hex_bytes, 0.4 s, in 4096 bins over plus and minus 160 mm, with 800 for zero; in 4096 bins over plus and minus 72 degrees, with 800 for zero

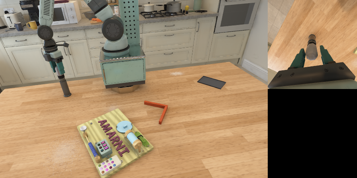R -467 400 863, 0 100 0, 85 0 -53, 52. Camera 575, -4 54 84, 100 7 0

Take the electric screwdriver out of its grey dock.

8017F592080080080078B
